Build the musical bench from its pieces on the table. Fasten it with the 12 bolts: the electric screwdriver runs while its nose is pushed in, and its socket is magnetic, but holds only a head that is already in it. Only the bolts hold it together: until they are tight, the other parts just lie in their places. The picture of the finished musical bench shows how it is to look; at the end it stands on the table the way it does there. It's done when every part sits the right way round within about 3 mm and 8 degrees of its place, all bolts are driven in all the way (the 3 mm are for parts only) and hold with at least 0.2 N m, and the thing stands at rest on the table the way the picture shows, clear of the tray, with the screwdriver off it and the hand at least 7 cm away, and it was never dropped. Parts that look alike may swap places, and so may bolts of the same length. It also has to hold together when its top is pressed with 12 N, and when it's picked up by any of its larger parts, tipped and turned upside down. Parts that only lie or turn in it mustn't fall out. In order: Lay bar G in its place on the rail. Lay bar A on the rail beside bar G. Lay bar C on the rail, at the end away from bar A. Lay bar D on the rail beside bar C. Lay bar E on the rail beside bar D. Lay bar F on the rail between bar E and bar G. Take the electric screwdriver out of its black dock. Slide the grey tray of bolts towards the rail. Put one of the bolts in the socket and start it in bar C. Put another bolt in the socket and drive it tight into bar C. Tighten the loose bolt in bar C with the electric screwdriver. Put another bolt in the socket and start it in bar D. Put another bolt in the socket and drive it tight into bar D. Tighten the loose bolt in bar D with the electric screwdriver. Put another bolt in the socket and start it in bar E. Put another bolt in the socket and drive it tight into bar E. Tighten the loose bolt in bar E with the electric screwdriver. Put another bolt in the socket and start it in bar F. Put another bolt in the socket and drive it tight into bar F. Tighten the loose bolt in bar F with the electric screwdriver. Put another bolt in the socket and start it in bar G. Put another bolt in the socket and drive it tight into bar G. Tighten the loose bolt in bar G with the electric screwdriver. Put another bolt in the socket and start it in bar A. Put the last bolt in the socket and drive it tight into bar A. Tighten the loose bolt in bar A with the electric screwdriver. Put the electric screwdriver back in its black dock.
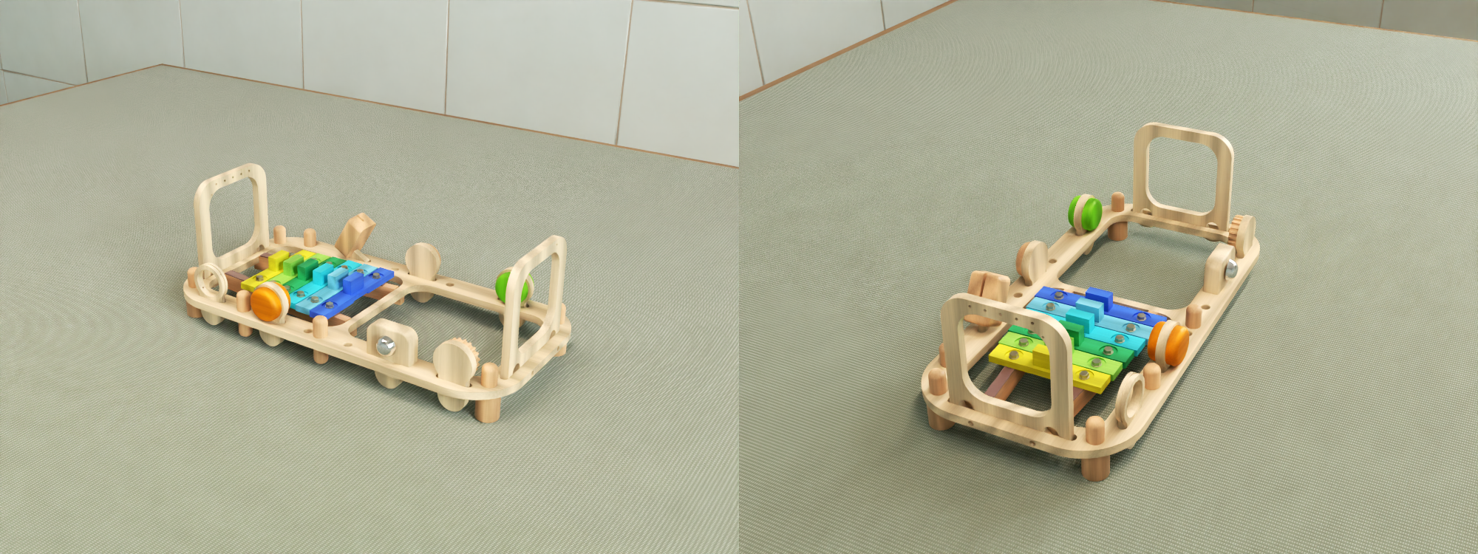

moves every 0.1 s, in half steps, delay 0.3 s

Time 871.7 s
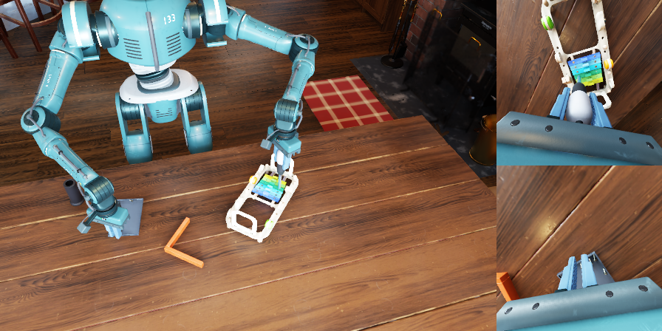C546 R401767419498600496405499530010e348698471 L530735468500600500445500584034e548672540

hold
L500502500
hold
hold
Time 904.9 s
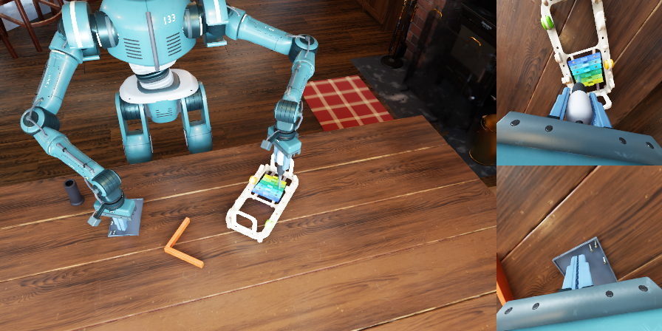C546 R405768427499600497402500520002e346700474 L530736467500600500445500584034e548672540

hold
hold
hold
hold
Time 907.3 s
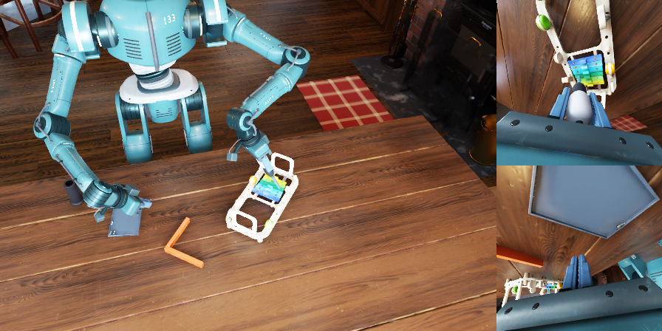C546 R425760447549575545433499574002e350710480 L518738467541591502450521584034e539675525

R568490534513532463500 L492432500501500514500
R563496529508520476500 L489424504498500521500
R555500520502510487500 L480430502498496531500e518470519
R546504516 L471444499496490542500
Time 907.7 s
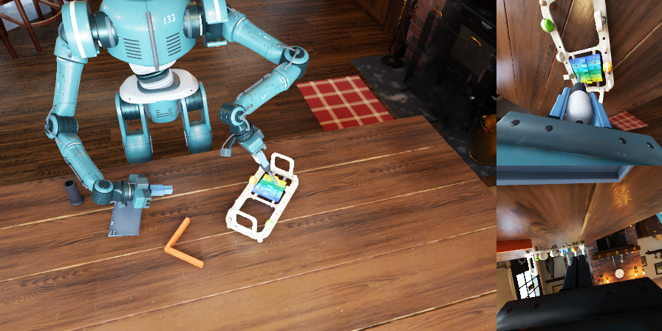C546 R442757458588534534465498594002e347724499 L515731467542591502450522584034e539673524

R532506508500500500500 L455464496494478544500
R521504504 L436480496494464542500
R511502502 L415492494495450529500
R502500502 L399496495497438515500
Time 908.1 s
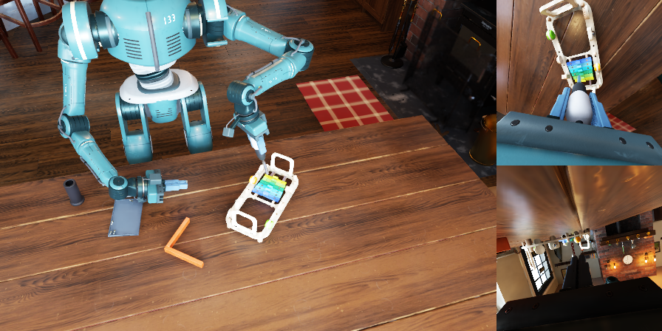C546 R453757463594523526474499597002e353729506 L511717467522598501444512582034e542668528

L389502495499430504500
L391508494500426502500e452512442
L395512494500426502500
L393514494500426500500
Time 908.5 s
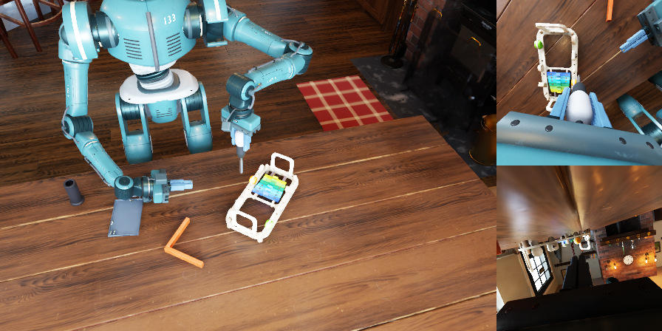C546 R456757464594523526474499596002e355729505 L494715466500600500418500557034e540671524

L401514494500434500500
L416510496498442500500
L438506498498458500500
L458504496500472500500
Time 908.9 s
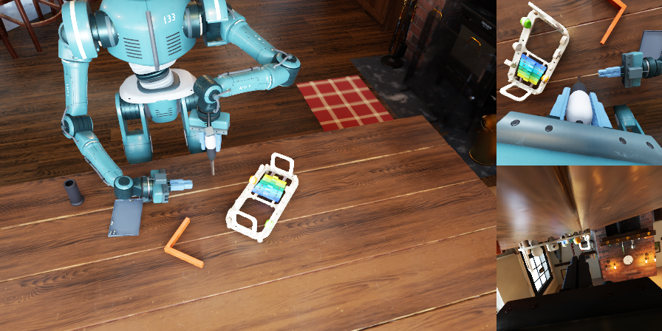C546 R456757464594523526474499596002e355729505 L471717464500600500400500508034e528674512

L479502498500484502500
hold
hold
hold
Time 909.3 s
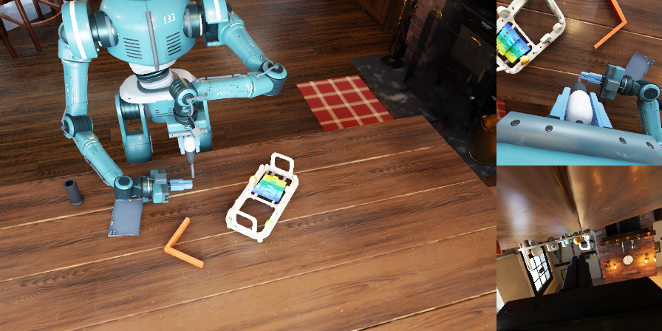C546 R456757464594523526474499596002e355729505 L458719463500600499403500476034e519677505

hold
hold
hold
hold
hold
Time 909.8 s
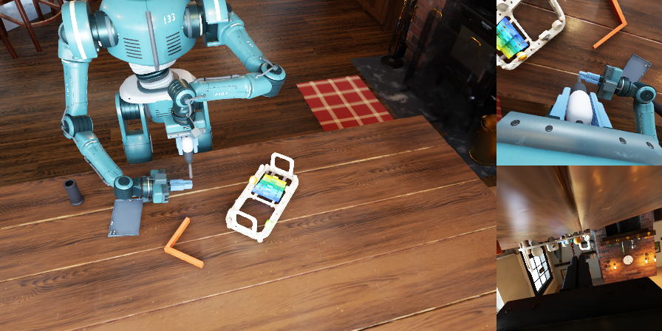C546 R456757464594523526474499596002e355729505 L457719463499600499404499473034e519677505

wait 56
L500506500
L498518502
L497522505
L499516504
L498508502
hold
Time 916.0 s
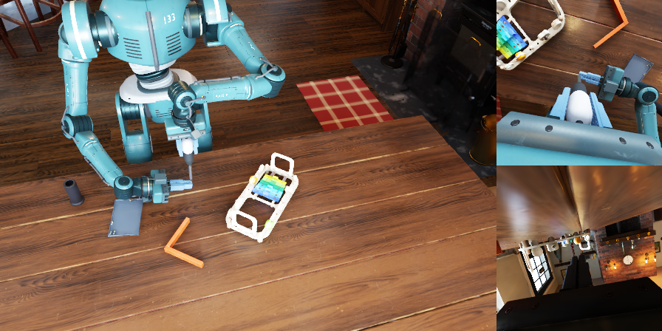C546 R456757464594523526474499596002e355729505 L457722463499600499404499473034e519678505

L500500500
hold
hold
hold
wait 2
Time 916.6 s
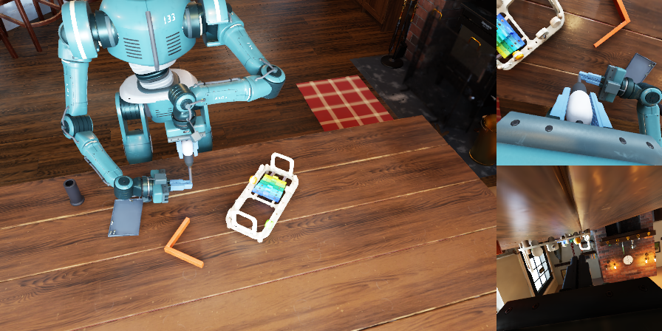C546 R456757464594523526474499596002e355729505 L457724464499600499404499473034e519679505

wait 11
L498500500
L498502502
hold
L500502500
hold
L500502500
L500498500
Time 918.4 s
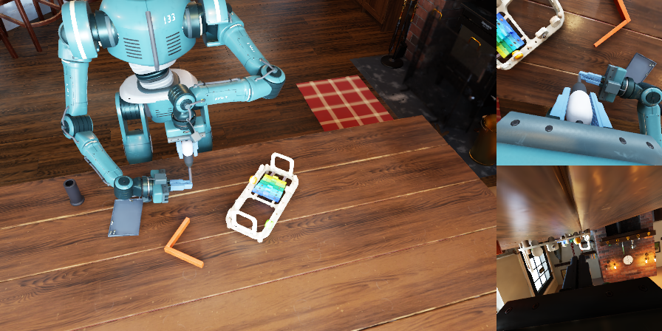C546 R456757464594523526474499596002e355729505 L456724464499600499404499473034e519680505

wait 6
L500500500
hold
L502500500
hold
L502500502
L500500502
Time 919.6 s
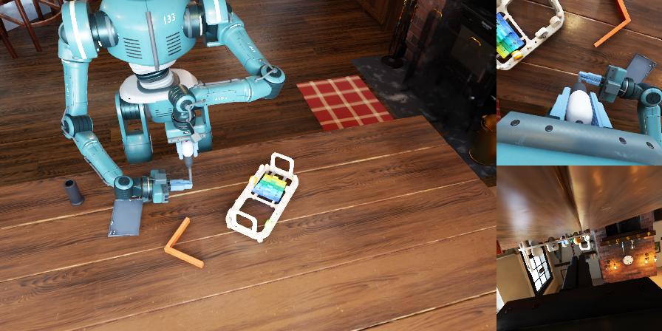C546 R456757464594523526474499596002e355729505 L456724464499600499404499473034e519680505

L496498503500500498500
L494498501
L496498499
L499500496
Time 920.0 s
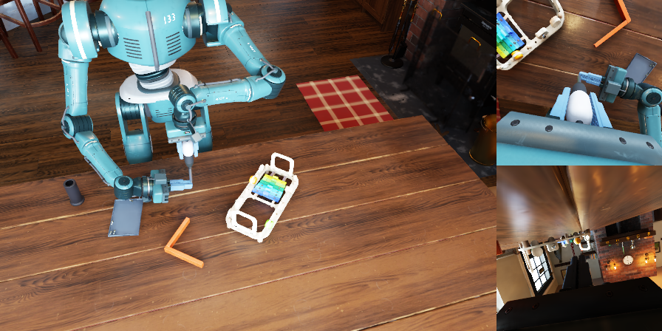C546 R456757464594523526474499596002e355729505 L457724464499600499404499473034e519680506

L502500498
L502498500
hold
L500500502
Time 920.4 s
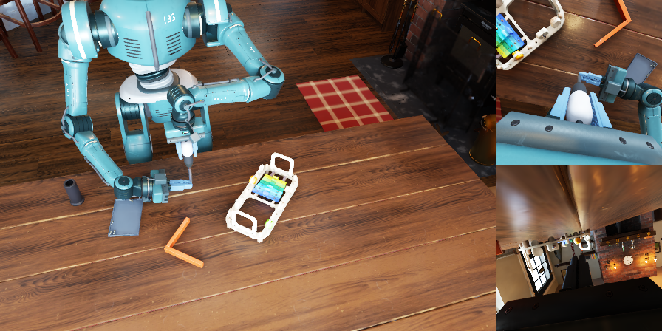C546 R456757464594523526474499596002e355729505 L456724464500600499404500473034e518680505

hold
hold
hold
hold
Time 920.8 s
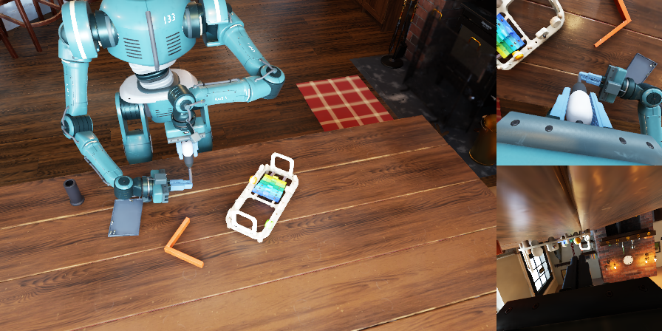C546 R456757464594523526474499596002e355729505 L456724464500600499404500473034e518680505

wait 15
L500498500500502500500
L500498500500512500500
L500500500500528500500
L500500502500536500500
L500500502500538500500
L500500500500538500500
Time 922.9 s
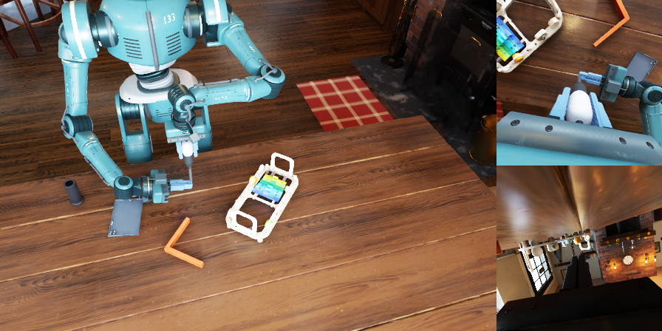C546 R456757464594523526474499596002e355729505 L456724464500600499402500479034e518680505

L500500498502538500500
L500500500500538500500
L500498500500538500500
L500496500500538500500
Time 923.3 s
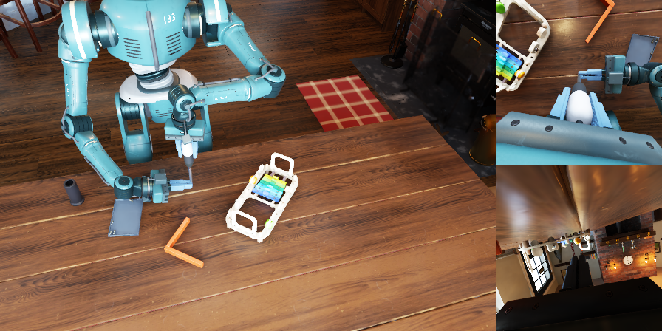C546 R456757464594523526474499596002e355729505 L456725464499600499400499507034e519679505

L500498500500538500500
L498498500500538498500
L498498502500538498500
L500498502500538500500
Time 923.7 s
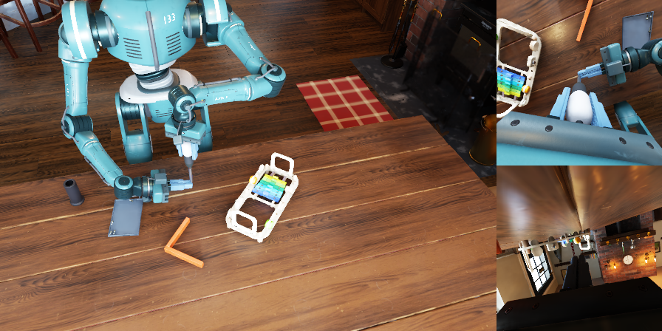C546 R456757464594523526474499596001e355729505 L456725464499600499406499534034e519678505

L500498502500538500500
L500498498502538500500
L500498498502538500500
L500498500500538500500e502488498
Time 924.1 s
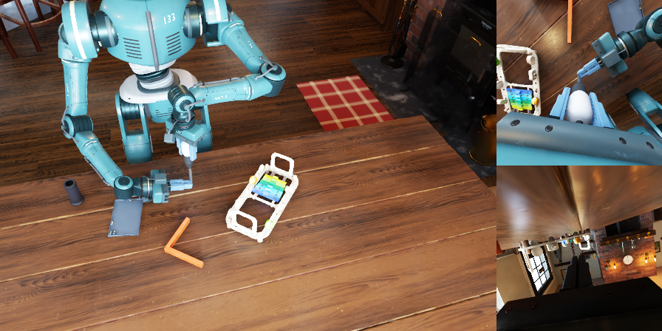C546 R456757464594523526474499596001e355729505 L455725464499600499419500559034e519677505

L500498498500536500500
L502498500500524500500
hold
L498498502498502498500
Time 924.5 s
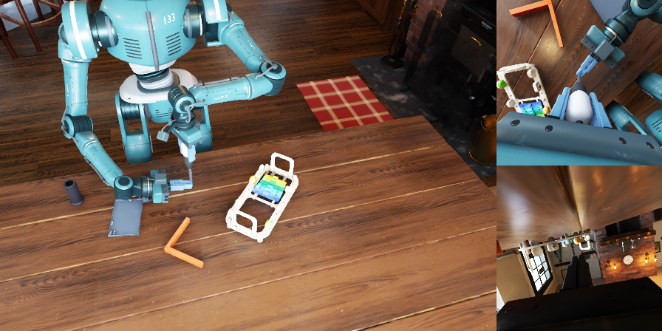C546 R456757464594523526474499596002e355729505 L455725464499600500439499579034e519676505

hold
hold
hold
hold
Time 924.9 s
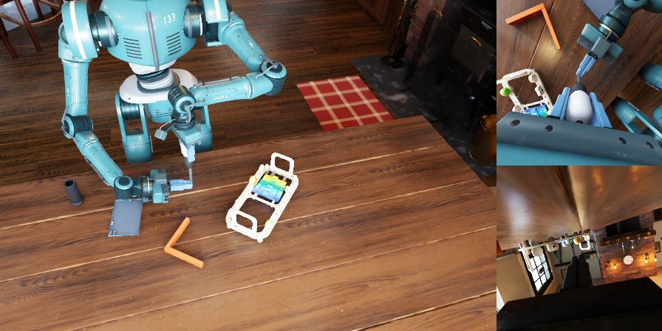C546 R456757464594523526474499596002e355729505 L455725464499600500445500583034e519675505

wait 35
R500500500500500500515
R500500500500500500507
hold
hold
hold
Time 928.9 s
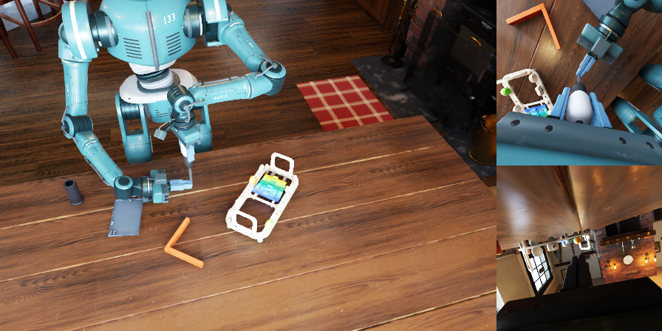C546 R456757464594523526474499596002e355729505 L455725464499600500445500583034e519675504

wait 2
R498500500
L500498500
R494502499 L500496500
R489504496 L500492500
R478504494 L500486500
R470502492 L502482502
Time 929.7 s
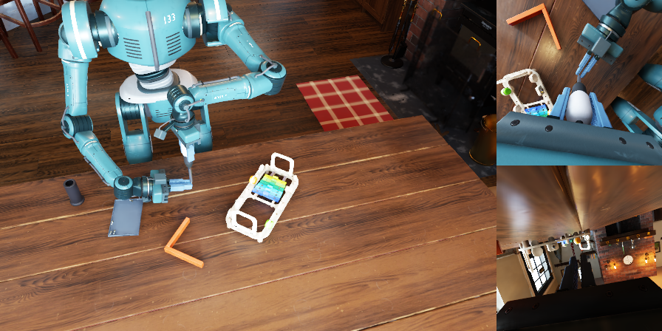C546 R456757464594523526474499596007e355729505 L455725464499600499445500583034e519675504

R462500491497494507500 L515478503
R456500494495488515493 L531476504
R456502496489476529500 L554478508
R456508502484462542500 L573480510
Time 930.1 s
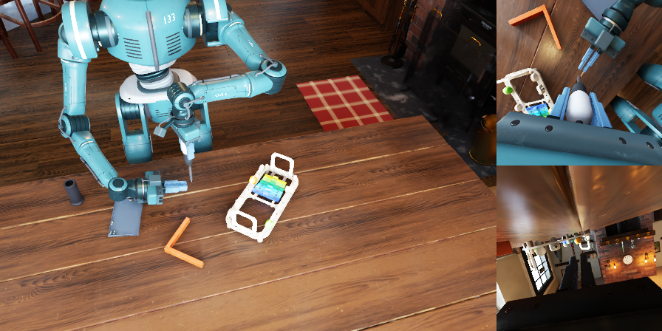C546 R451758462594523526473499596007e353728506 L455722465499600499445500583034e519674504

R456514504472450556500 L590484511
R458518504461442564500 L598486514
R458516502449438563500 L605488517
R457512498444436558500 L607488516
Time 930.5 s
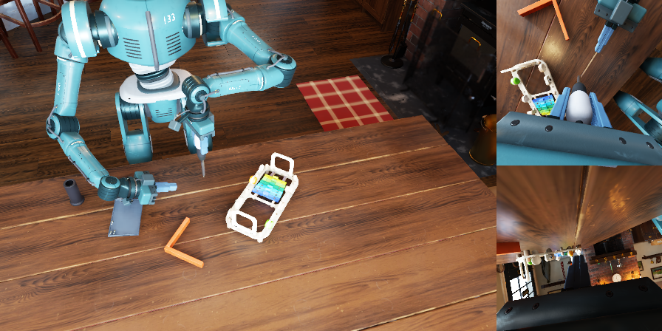C546 R442759462578547541454499589000e348723497 L468718466499600499445500583034e527672510

R458510494444432545500 L607488516e550482568
R462508493449426532500 L603488515
R464506495459416518500 L601494515
R469502496471410508500e510468476 L590504515
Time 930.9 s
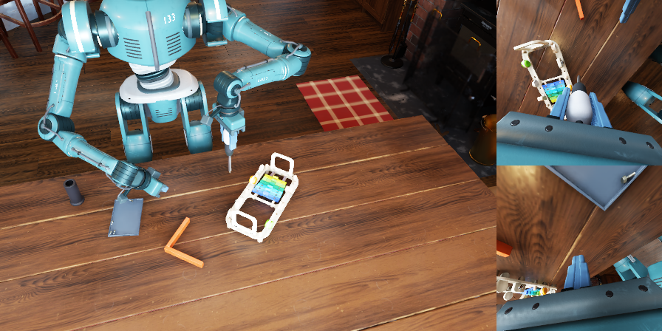C546 R433762462529587539420500560000e351712482 L490715470499600499445500583034e539670524

R471500497482408501500 L576524514
R473498497490412500500 L554538508
R475500499494412499500 L533548504
R477502498493414497500 L516546501
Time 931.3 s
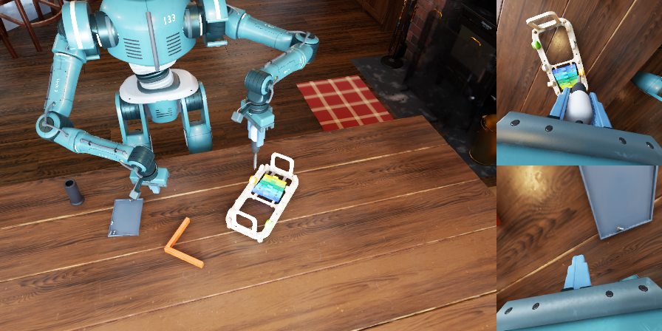C546 R427763462500598521400499502000e355705475 L510716473499600499445500583034e547668537

R477502498495414495500 L506536501
R477500496495412495500e484476489 L504524499
R479500496495412495500
R479502498497412494500 L500502500
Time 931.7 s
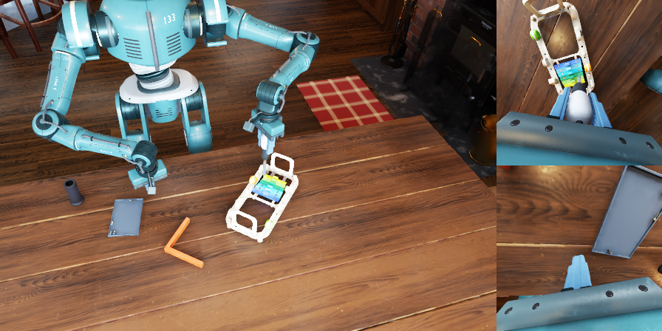C546 R422763462491599512418499442000e354701472 L517725474499600500445500583034e549670542

R480502500498412492500
R482500499498414492500
R484500499501418494500
R484500499501422494500
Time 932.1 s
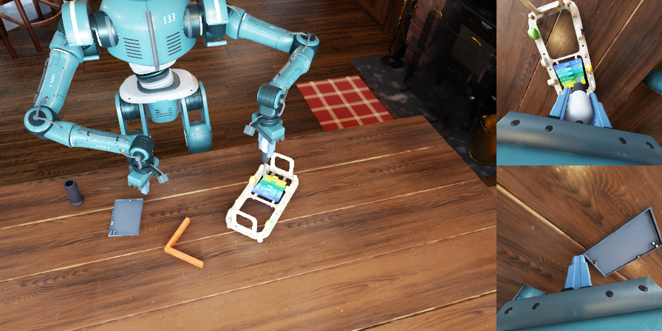C546 R417763462490599502469499405000e350697470 L517728474499600499445500583034e549671543

R484500499501426494500e473476497
R484500499503426493500
R486500501503424495500
R484502501503426495500
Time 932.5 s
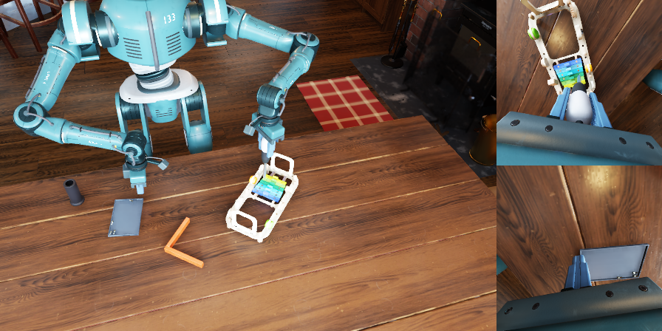C546 R412763462495600498527499404000e344693470 L517728474499600499445500583034e549671543

R486504503505430495500
R486508501506434497500
R488514500504438497500
R488518500504444497500
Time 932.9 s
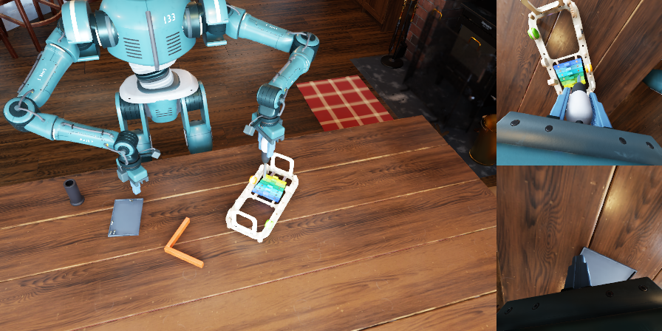C546 R408763462500600499573500431000e339688470 L517728474499600499445500583034e549671543

R492516502504462499500
R494512501502478500500
R498508500
hold
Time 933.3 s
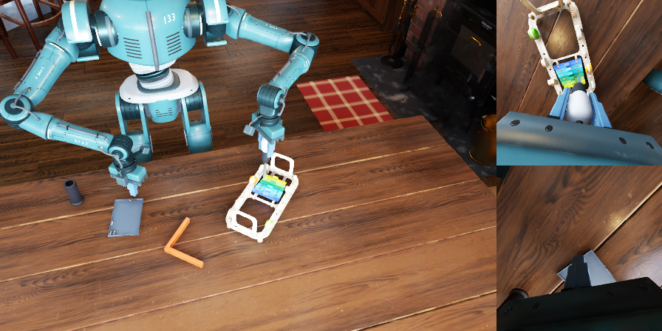C546 R405766462501600503595500467000e336687470 L517728474499600499445500583034e549671543

hold
hold
hold
hold
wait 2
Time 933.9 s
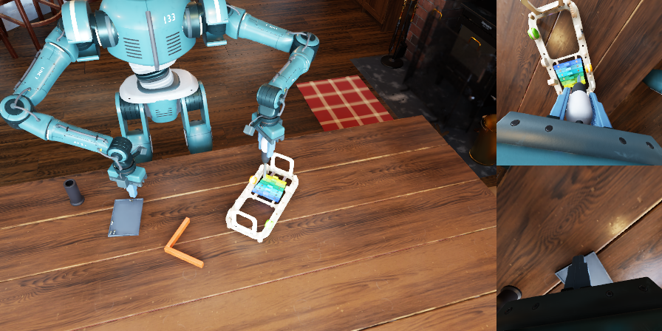C546 R405768462501600503596500473000e336687471 L517728474499600499445500583034e549671543

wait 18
L500500500
L500504502
L503508504
L503510504
L502510502
L500508502
L500508502
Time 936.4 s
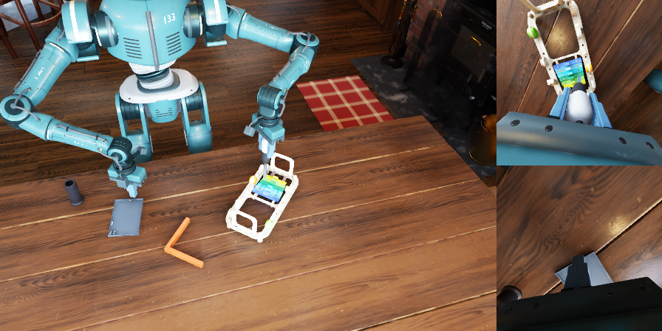C546 R405768462501600503596500473000e336687471 L517729474499600499445500583034e549671543

L500508502
L500508502
L500506500
L498506500
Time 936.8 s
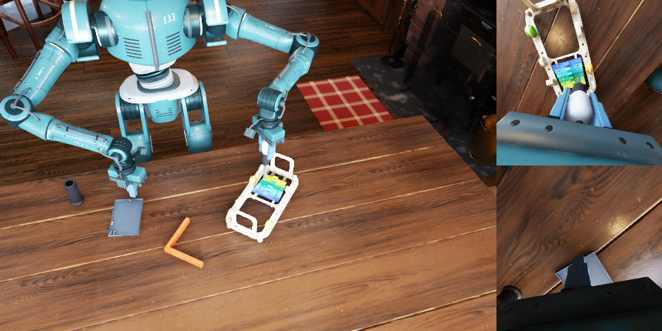C546 R405768462501600503596500473000e336687471 L517731474499600499445500583034e549672544

L498506500
L500508500
L502506500
L500506500
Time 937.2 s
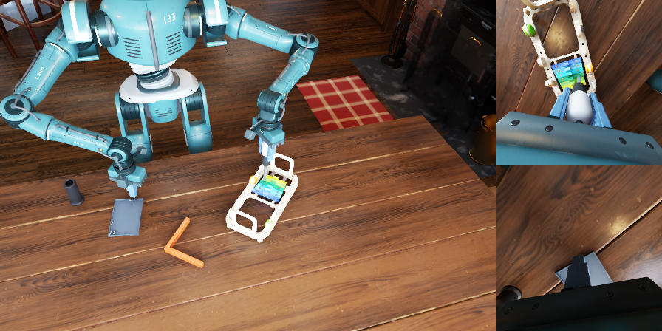C546 R405768462501600503596500473000e336687471 L517733475499600500445500583034e549673544

L500504500
L498504500
L500502500
L500498500
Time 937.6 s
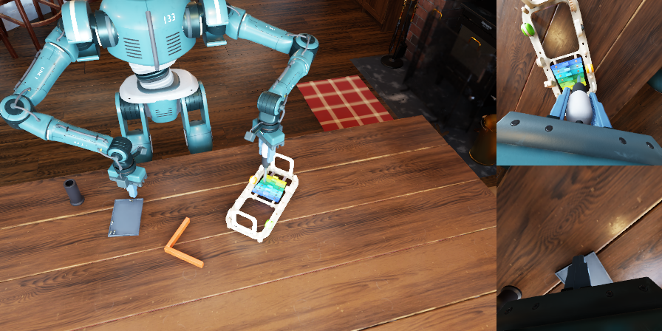C546 R405768462501600503596500473000e336687471 L517735475499600499445500583034e549673544

hold
hold
hold
hold
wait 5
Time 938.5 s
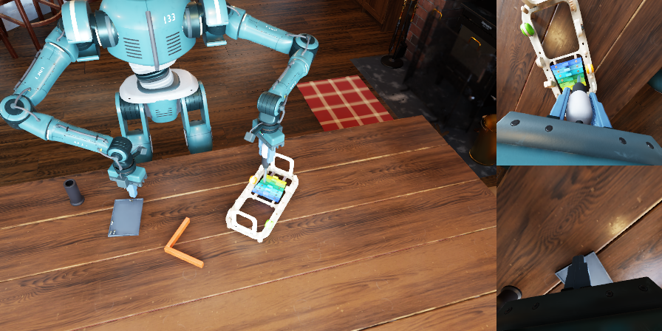C546 R405768462501600503596500473000e336687471 L518735475499600499445500583034e549673544

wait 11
L498500498
hold
L500500500
hold
L500498502
hold
L498498502
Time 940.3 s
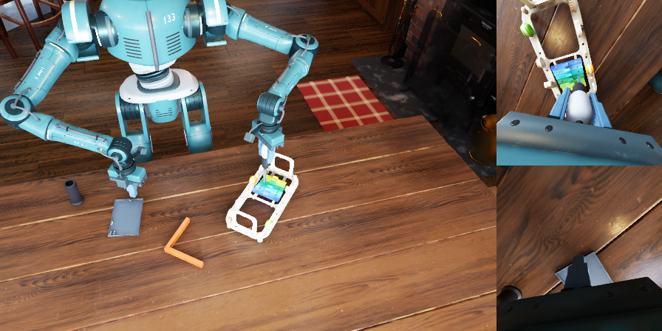C546 R405768462501600503596500473000e336687471 L517735474499600499445500583034e548674543

L498500500
L498500498
L500500498
L502500498
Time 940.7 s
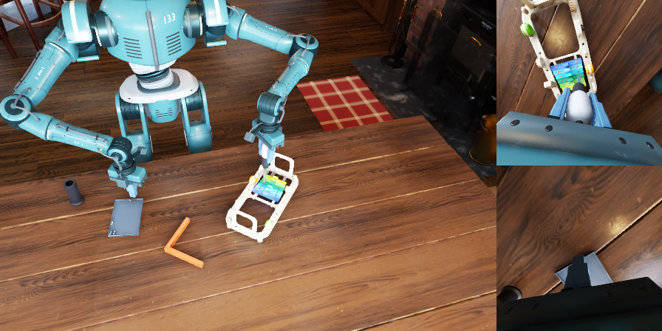C546 R405768462501600503596500473000e336687471 L517735475499600499445500583034e549673544

L502500500
L503500504
L503500504500500500500
L500500502
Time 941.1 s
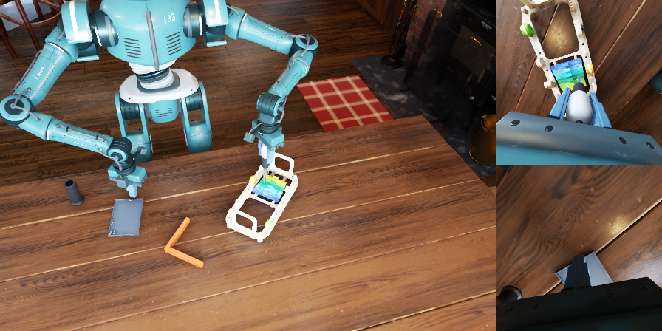C546 R405768462501600503596500473000e336687471 L517735474499600500445500583034e548674543

L498500500
L496500501
L498500498
L499500496
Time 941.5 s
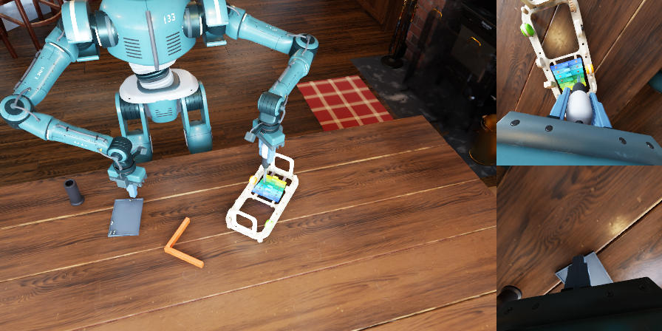C546 R405768462501600503596500473000e336687471 L518735474499600499445500583034e549674544

hold
L502500500
hold
L500500502
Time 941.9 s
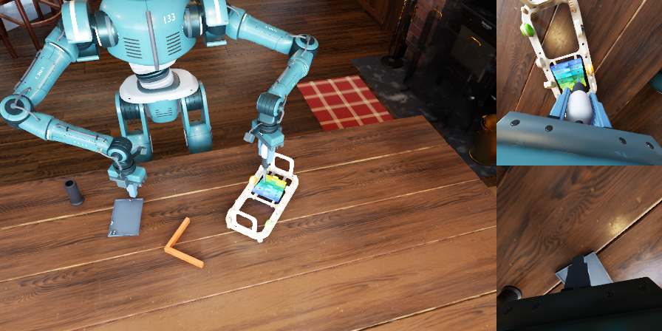C546 R405768462501600503596500473000e336687471 L517735474500600500445500583034e548674543

hold
hold
hold
hold
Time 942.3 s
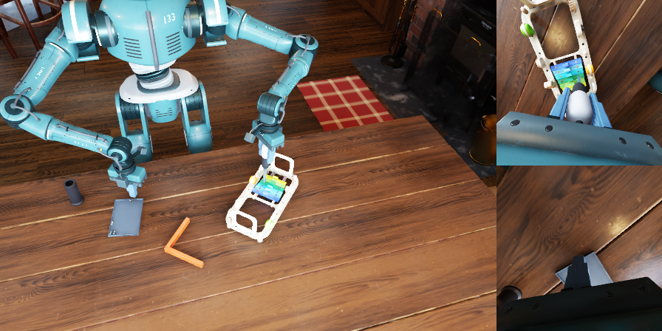C546 R405768462501600503596500473000e336687471 L517735474499600500445500583034e548674543

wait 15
L500504500
L500508500
L500510500
hold
L500508500
L500510500
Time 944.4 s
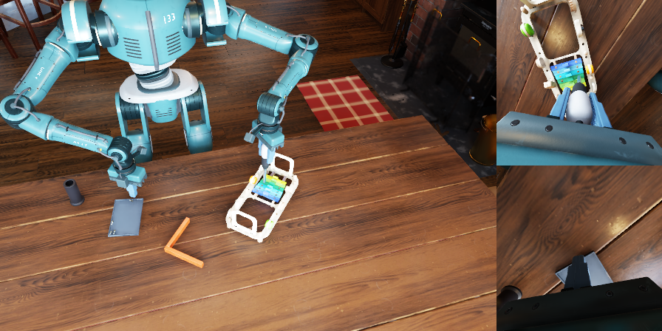C546 R405767462501600503596500473000e336687471 L517736474499600500445500583034e548674543

hold
L500510502
hold
L500510500
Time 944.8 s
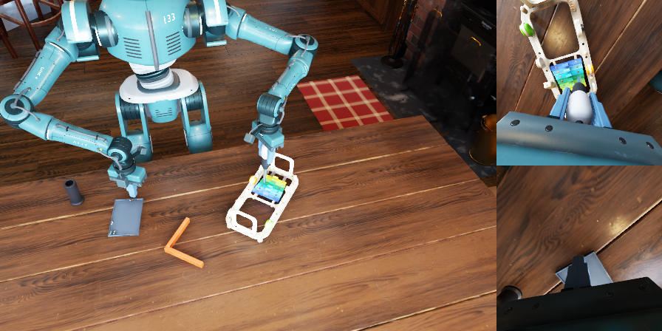C546 R405768462501600503596500473000e336687471 L517736474499600500445500583034e548674543

L500510500
hold
L500510500
L500512500
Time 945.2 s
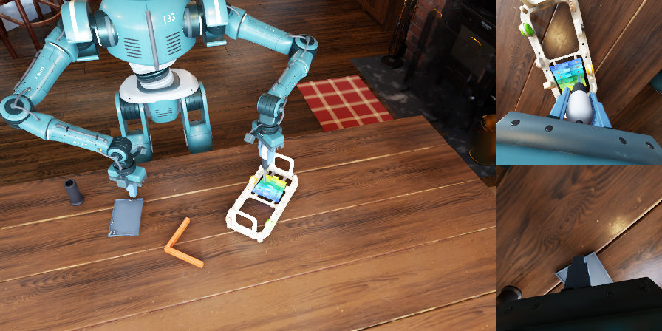C546 R405768462501600503596500473000e336687471 L517736474499600500445500583034e548674543

hold
hold
hold
hold
